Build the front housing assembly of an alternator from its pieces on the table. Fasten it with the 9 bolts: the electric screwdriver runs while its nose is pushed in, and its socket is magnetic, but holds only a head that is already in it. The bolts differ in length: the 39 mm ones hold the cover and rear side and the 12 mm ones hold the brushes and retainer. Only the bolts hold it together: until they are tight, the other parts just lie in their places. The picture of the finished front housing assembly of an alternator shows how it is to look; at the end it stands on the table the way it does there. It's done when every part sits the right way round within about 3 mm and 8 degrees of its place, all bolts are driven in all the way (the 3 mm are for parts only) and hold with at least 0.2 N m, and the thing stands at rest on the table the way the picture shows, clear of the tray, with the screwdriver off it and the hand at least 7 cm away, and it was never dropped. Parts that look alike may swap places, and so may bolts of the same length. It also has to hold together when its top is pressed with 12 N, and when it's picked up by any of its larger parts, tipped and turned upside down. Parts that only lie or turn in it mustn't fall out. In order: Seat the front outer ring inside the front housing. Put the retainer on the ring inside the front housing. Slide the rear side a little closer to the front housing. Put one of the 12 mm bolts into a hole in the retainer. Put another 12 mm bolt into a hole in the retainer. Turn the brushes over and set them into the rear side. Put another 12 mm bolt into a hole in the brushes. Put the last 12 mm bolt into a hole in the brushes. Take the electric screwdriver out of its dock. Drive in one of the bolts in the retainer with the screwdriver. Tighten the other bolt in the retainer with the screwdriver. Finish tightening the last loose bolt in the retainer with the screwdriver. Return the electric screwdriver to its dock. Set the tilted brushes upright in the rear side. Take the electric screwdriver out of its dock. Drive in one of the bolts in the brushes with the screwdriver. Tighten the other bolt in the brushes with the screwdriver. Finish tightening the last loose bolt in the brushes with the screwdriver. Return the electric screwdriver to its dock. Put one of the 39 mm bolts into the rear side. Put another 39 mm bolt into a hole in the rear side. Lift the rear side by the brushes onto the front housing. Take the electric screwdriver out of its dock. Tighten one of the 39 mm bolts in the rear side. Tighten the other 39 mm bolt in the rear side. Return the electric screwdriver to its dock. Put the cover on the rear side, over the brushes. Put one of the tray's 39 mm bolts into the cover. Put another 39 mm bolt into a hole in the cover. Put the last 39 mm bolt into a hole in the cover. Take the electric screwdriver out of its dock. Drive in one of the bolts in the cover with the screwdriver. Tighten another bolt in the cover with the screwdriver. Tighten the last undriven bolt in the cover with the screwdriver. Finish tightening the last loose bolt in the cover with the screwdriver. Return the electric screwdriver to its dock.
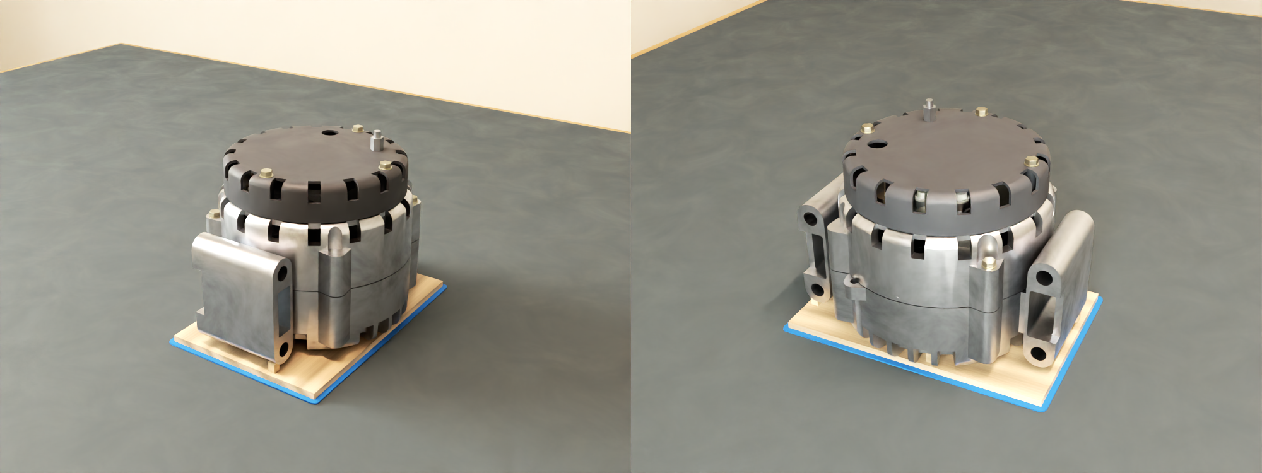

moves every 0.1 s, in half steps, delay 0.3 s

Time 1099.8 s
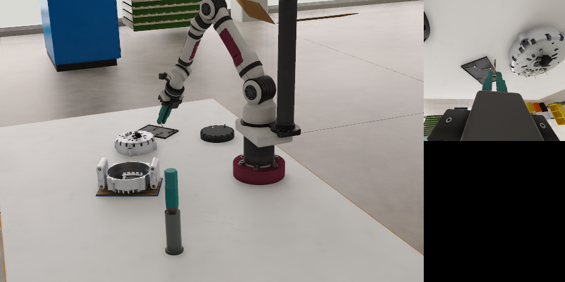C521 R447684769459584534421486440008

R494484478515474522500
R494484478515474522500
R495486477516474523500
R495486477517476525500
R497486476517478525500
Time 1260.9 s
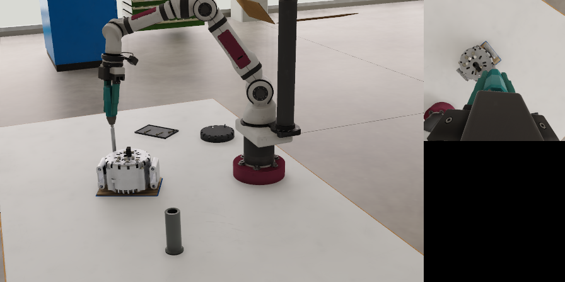C521 R417645681488599489432500573031

hold
hold
hold
hold
hold
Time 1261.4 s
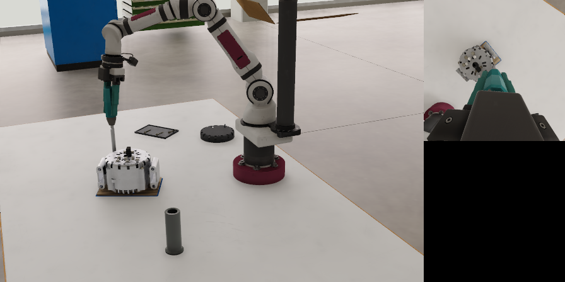C521 R417645681488599488432501573031

hold
R500506500
R500508500
R500508500
R500508500
R500508500
R500508500
R500510500
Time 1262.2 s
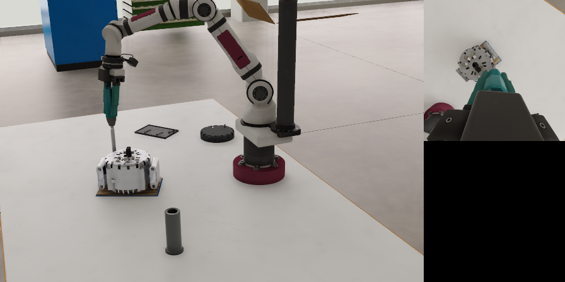C521 R417646681488599488432501573031

hold
R500510500
hold
hold
R500510500
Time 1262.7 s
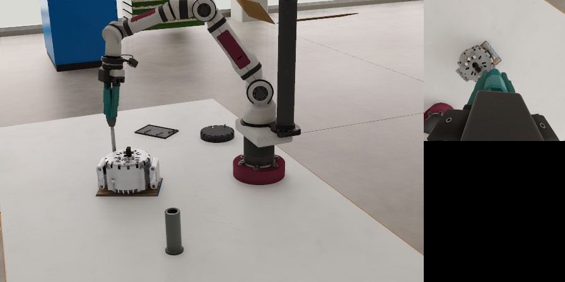C521 R417646681488599488432501573031

R500512500
hold
hold
hold
hold
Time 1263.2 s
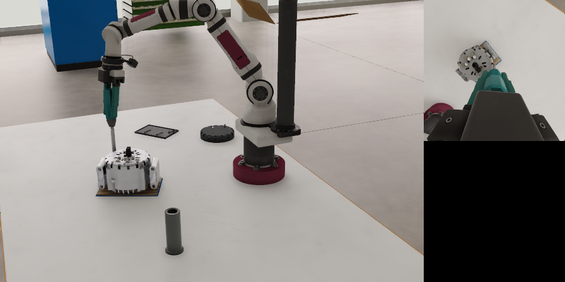C521 R417647681488599489432501573031

hold
hold
R501512501
hold
hold
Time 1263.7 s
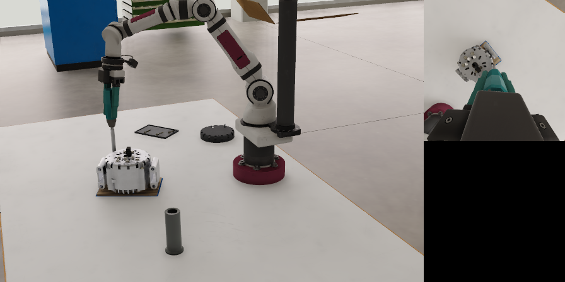C521 R417647681488599489432501573031

hold
hold
hold
R500512500
hold
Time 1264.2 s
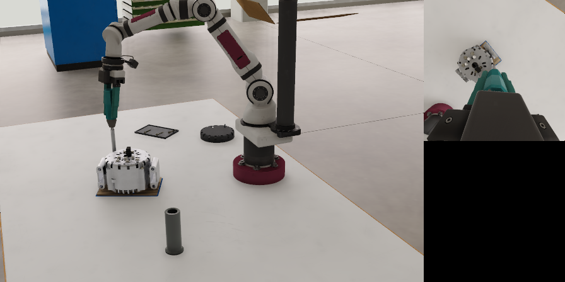C521 R417647681488599488432501573031

hold
hold
hold
hold
hold
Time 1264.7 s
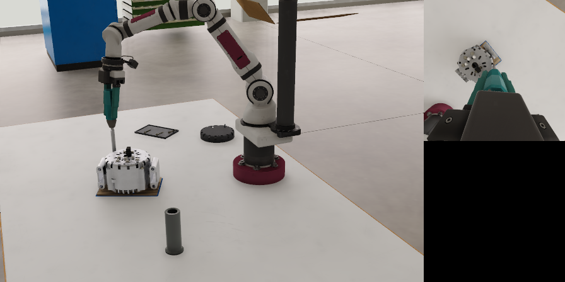C521 R417647681488599488432501573031

R500512500
hold
hold
hold
hold
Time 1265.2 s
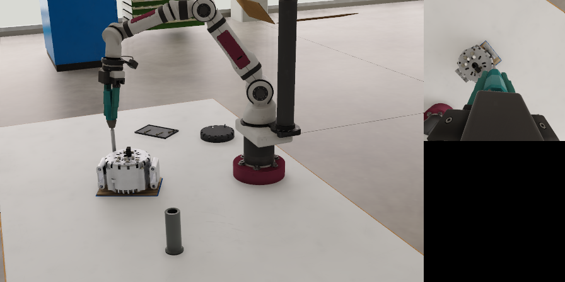C521 R417647681488599488432501573031

hold
hold
hold
hold
hold
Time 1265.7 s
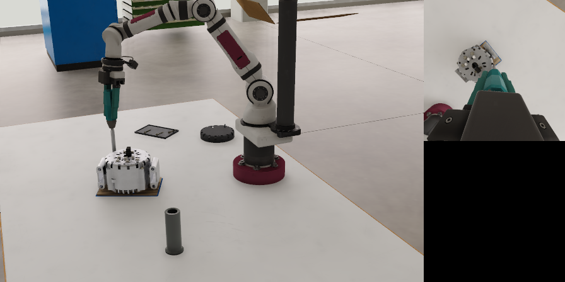C521 R417648681488599488432501573031

hold
R500510503501502501500
hold
R499510501
hold
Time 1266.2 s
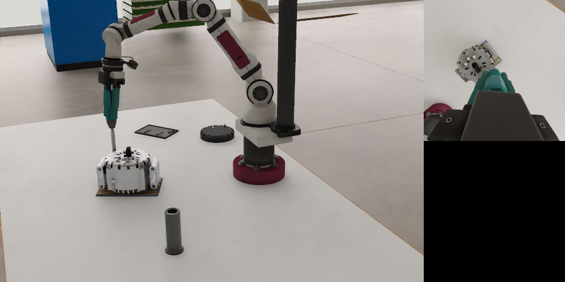C521 R417648681488599488432500573031

R499512501
hold
hold
R499510501
hold
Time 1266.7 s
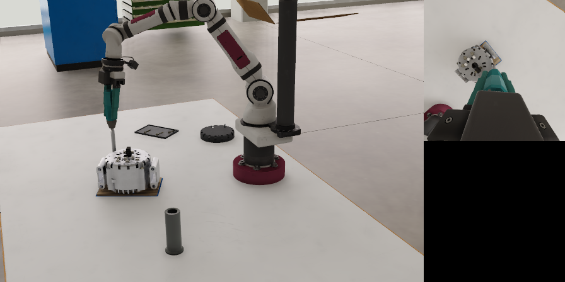C521 R417648681488599488432501574031

hold
hold
hold
hold
hold
hold
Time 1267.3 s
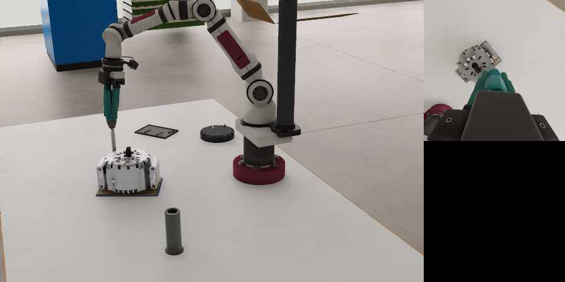C521 R417648681488599489433501574031

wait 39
R499494501
R499464501
R502444496
R508440485
R520458466500502500500
R537476442
R550490430499502499500
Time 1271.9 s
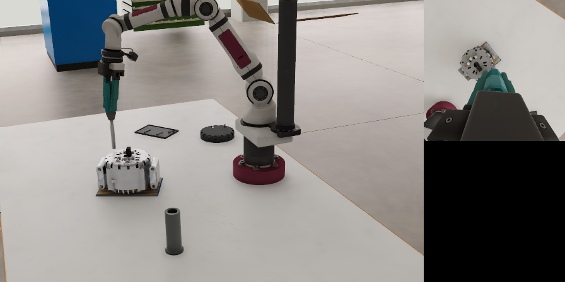C521 R418638680488599489432499574031

R559498428499504499500
R561498431499504499500
R561498434499504499500
R554504443
R544516460
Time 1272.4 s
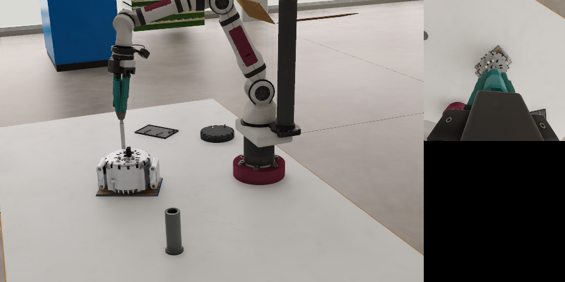C521 R432635660487599490435499576031

R529526476
R515530489499502499500
R504522499
hold
hold
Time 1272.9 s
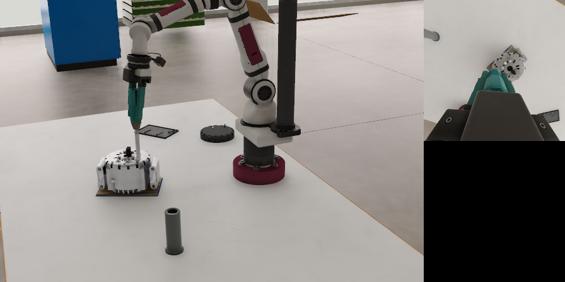C521 R441641652487599490436500577031

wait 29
R500500500
R503502503
R507504505
R508504506
R505504506
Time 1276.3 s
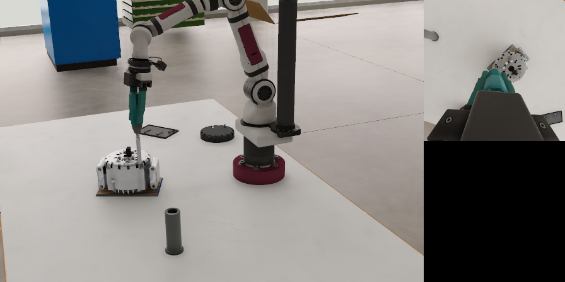C521 R441642652488599489437500577031

R503506503
R501508501
R500508500
R499506501
R498504504
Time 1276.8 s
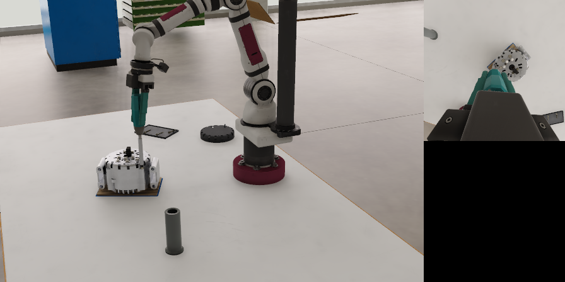C521 R442644654487599489437500577031

R498502504
R499502501
R500504500
R500504500
R500506500
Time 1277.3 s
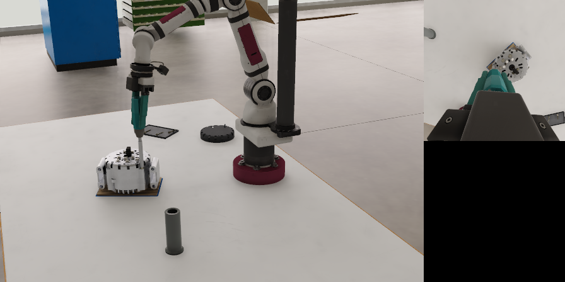C521 R442646654488599489437501577031

R500508500
R500508500
R500508500
R500508500
R501510501501500501500
